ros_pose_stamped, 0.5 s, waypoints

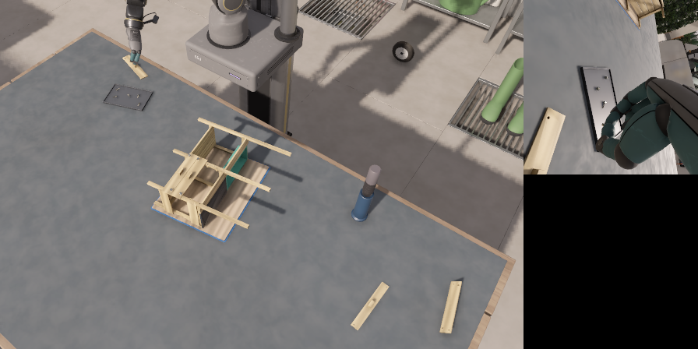R 272 -267 70, 26 -23 -94, 68 74 1, 0, tips 14 35 90, 16 46 91, 5 37 56. Base. Camera 1060 824 1138, -49 -33 -81, -57 82 1
pose: {position: {x: 0.2718, y: -0.2675, z: 0.0701}, orientation: {x: 0.359, y: 0.917, z: -0.059, w: 0.163}}
gripper: {position: 0.0000}
thumb: {thumb_x: 0.0143, thumb_y: 0.0345, thumb_z: 0.0899}
index: {index_x: 0.0157, index_y: 0.0457, index_z: 0.0909}
middle: {middle_x: 0.0052, middle_y: 0.0371, middle_z: 0.0556}
base: {forward: 0.0000, left: 0.0000, turn_left: 0.000}

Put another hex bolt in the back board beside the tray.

pose: {position: {x: 0.2808, y: -0.2735, z: 0.0515}, orientation: {x: 0.478, y: 0.877, z: -0.023, w: 0.048}}
thumb: {thumb_x: 0.0139, thumb_y: 0.0355, thumb_z: 0.0897}
index: {index_x: 0.0167, index_y: 0.0426, index_z: 0.0888}
middle: {middle_x: 0.0052, middle_y: 0.0371, middle_z: 0.0558}
base: {forward: 0.0003, left: -0.0002, turn_left: 0.000}
